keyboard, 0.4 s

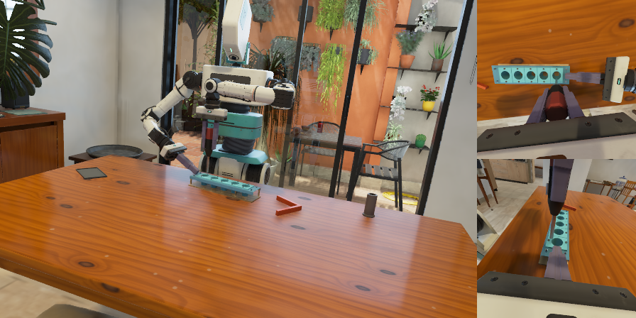R -150 439 1519, 79 48 -38, -43 -1 -90, 0. L -98 318 1514, 0 100 1, -95 0 32, 34. Base. Camera 500, 2 23 97, 100 -10 0

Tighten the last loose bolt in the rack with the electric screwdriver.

R> z3 L> a16 r1 s31 x34
